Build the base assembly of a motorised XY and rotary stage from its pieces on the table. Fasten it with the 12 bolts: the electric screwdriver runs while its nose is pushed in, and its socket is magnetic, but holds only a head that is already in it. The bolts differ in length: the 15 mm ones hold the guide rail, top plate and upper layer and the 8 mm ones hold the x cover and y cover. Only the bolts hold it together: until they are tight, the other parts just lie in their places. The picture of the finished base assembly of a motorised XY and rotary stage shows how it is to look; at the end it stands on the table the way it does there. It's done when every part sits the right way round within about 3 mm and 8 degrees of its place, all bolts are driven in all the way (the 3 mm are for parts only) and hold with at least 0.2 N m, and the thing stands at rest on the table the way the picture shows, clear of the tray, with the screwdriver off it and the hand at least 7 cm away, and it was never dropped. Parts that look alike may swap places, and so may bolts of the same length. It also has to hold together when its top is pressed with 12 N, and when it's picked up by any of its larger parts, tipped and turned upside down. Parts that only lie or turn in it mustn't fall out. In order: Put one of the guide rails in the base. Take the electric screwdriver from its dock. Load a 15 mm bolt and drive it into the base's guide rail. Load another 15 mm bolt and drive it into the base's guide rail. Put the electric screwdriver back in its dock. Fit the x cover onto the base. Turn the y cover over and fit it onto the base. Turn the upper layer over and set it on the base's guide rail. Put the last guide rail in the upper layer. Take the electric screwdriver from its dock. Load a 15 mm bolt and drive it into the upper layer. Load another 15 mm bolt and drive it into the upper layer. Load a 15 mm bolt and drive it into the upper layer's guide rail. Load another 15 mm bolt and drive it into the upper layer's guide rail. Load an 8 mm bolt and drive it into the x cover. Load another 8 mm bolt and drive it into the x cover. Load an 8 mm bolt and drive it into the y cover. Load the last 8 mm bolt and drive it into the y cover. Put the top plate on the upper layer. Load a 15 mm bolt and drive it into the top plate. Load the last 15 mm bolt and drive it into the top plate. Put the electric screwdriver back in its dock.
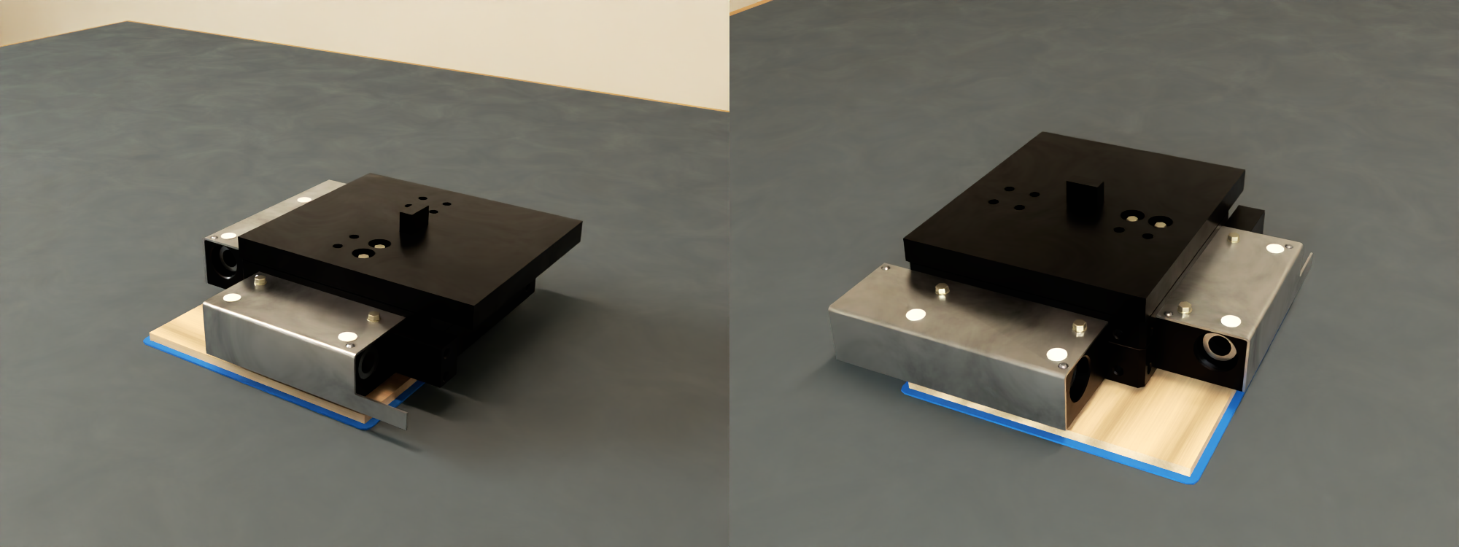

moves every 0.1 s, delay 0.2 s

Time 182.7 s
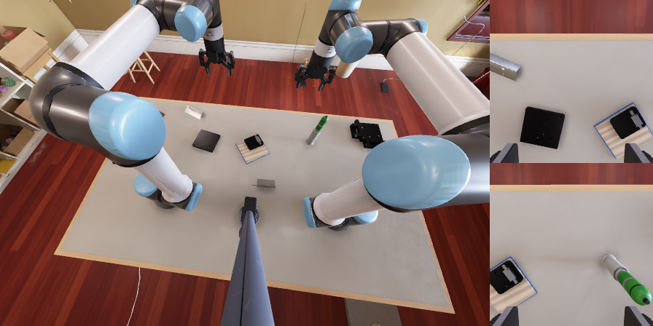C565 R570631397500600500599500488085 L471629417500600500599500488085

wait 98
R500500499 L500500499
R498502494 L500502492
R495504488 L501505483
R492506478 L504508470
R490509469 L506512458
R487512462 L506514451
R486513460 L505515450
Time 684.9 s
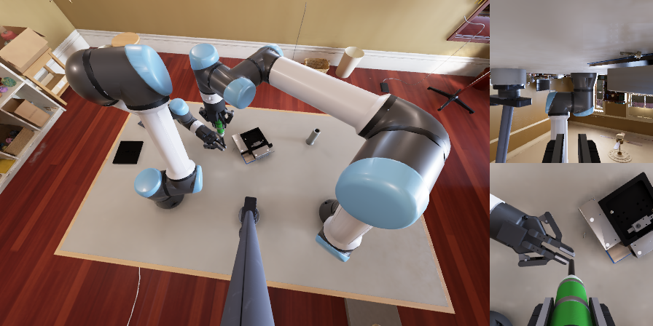C565 R474642357500600501599500488031 L472691358579514441560500580012

hold
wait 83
R502499499
R509498498 L500501500
R519497497
R531495496
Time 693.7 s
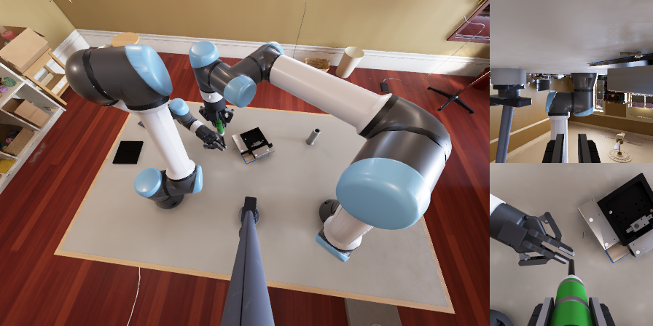C565 R474642357500600501599500488031 L472691358579514441560500580012

R541494495501500500500
R547492495
R549492494 L501500501502501500516
R549492493 L502500501505504499500
R548493493 L502500501510508499500
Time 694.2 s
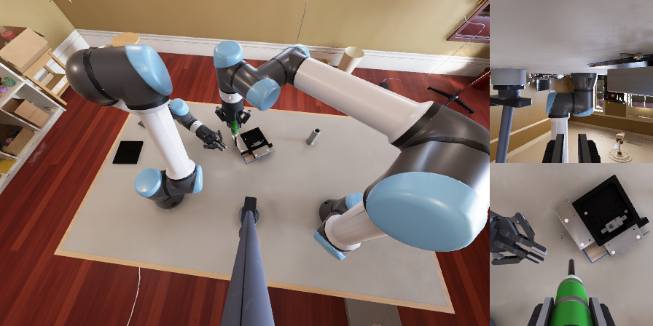C565 R492640355500600502599501488031 L471691358579514441560500580012

R547493493 L504501501517515499500
R543493493 L505502502524521498500
R531494495 L506502502527524498500
R520496498 L506502503529526498500
R509498499 L506502503528527497500
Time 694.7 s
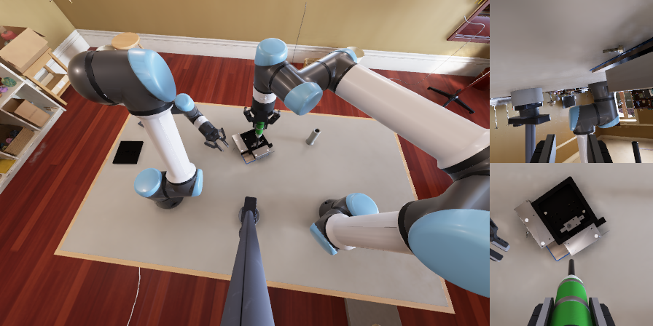C565 R518636351499600502599501488031 L473692359566528430575480563028

L506502503528527497500
L507502504527526497500
L507502504527527497500
L506502504527527497500
L506502504527527497500
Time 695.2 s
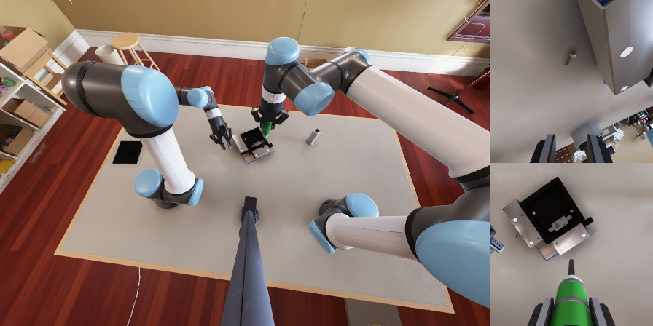C565 R523635350500600502599500488031 L476693361532563430590457503028

L506502504526526498500
L507501504526526498500
L507501505525525498500
L507501506525525498500
L507502505524523498500
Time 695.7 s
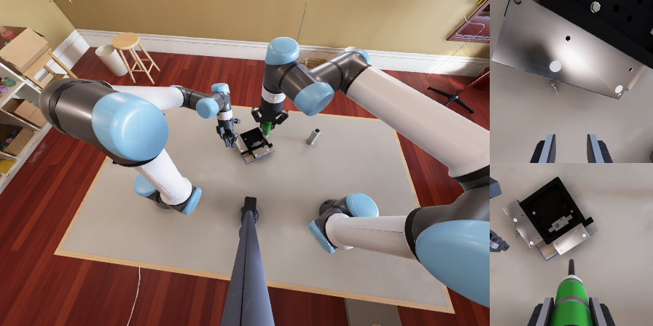C565 R523635350500600502599500488031 L480694363507591459573467440028

L506505504522520499500
L504510502516514499500
L502515501509508499500
L501520500
L500522499502501500500
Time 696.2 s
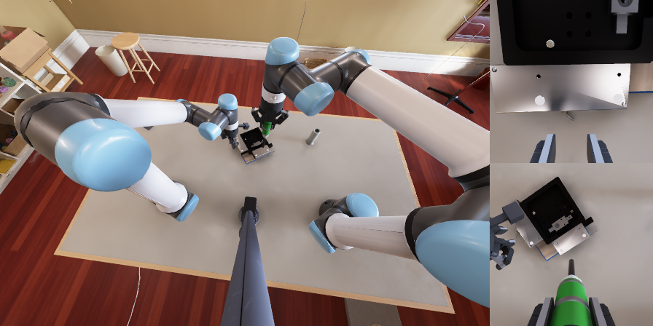C565 R523635350500600502599500488031 L484696366500600496542497409028

L499520500501500500500
L499517500
L500513500
L500510500
L500506500
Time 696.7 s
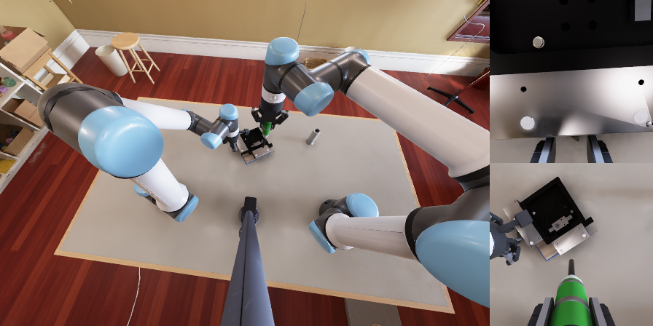C565 R523635350500600502599500488031 L484706366500600500539500408028

L500504499
hold
hold
hold
hold
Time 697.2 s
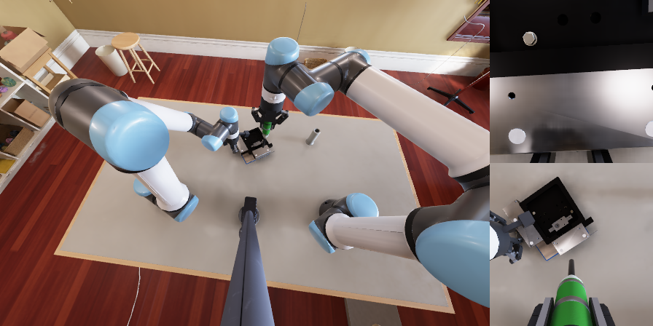C565 R523635350500600502599500488031 L484710366500600500539500408028

L500501500500500500493
hold
L500501500
hold
hold
L500501500500500500494
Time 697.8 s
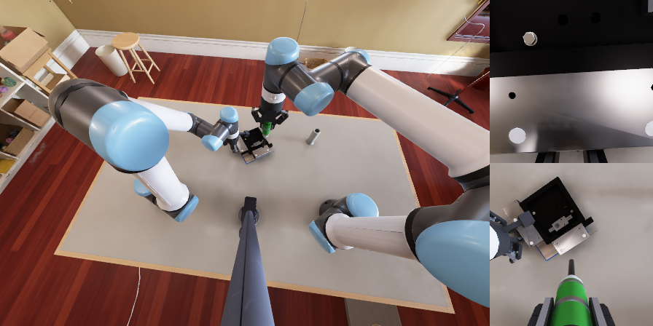C565 R523635350500600502599500488031 L484709366500600500539500408021

hold
hold
hold
hold
L500501500500500500495
